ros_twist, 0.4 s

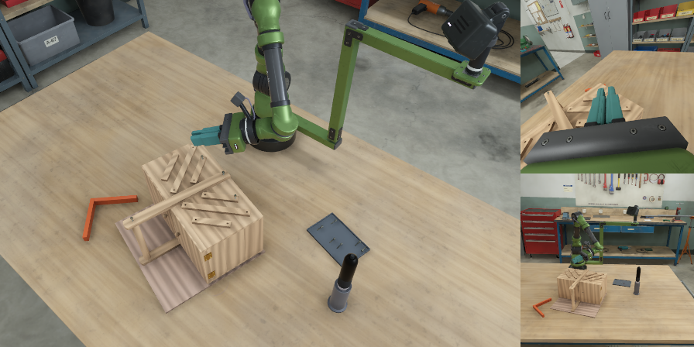R 332 26 1010, 55 -80 -26, -82 -57 0, 6. Camera 813 622 1745, -50 -41 -76, -63 77 0

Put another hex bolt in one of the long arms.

twist: {linear: {x: 0.011, y: -0.050, z: -0.060}, angular: {x: -0.24, y: -0.16, z: -0.16}}
gripper: {position: 0.000}
